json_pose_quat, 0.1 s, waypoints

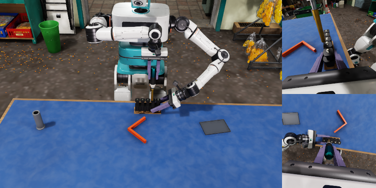R 385 81 262, 0 0 -100, 3 -100 0, 30. L 375 90 28, 2 -84 -55, -100 -3 0, 41. Base. Camera 1529 54 1082, -77 -2 -64, -4 100 1
{"right": {"position": [0.385, 0.081, 0.262], "rotation": [0.001, 1.000, 0.016, 0.000], "gripper": 0.030}, "left": {"position": [0.375, 0.090, 0.028], "rotation": [0.332, 0.630, -0.613, 0.341], "gripper": 0.041}, "base": [0.000, 0.000, 0.000]}

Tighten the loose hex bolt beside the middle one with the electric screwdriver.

{"right": {"position": [0.383, 0.082, 0.260], "rotation": [-0.003, 1.000, 0.009, 0.000], "gripper": 0.000}, "left": {"position": [0.375, 0.091, 0.029], "rotation": [0.333, 0.625, -0.618, 0.340], "gripper": 0.001}}
